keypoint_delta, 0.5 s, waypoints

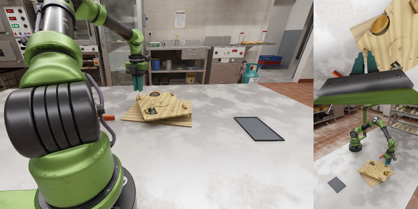R -92 227 670, 0 100 -2, 93 -1 -38, 14. Camera 314, -1 43 90, 100 1 0

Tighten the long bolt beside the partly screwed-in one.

R506490495501499468495501509
